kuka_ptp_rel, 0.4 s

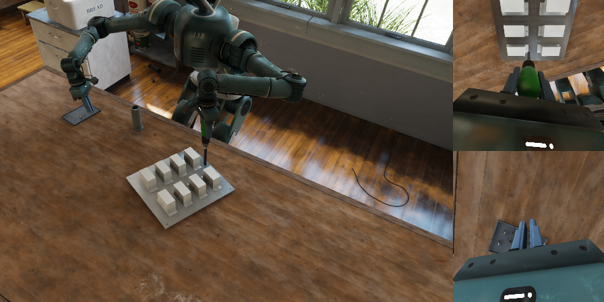R joints 69 55 -77 91 -88 79 -97, 480 -260 64, -4 27 -96, 77 63 14, 8. L joints 109 75 -95 115 -80 100 16, 383 348 234, 0 0 -100, -42 -91 0, 35. Torso joints 343. Base. Camera 1138 1023 1091, -58 -44 -68, -65 76 5

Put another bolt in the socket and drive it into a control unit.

R: PTP_REL {A1 0.41, A2 3.63, A3 -3.58, A4 1.58, A5 -11.17, A6 2.37, A7 -6.05}
R: GRIP(9.1)
L: PTP_REL {A1 -3.75, A2 1.35, A3 -1.60, A4 1.32, A5 -3.24, A6 -4.25, A7 -0.50}
L: GRIP(0.3)
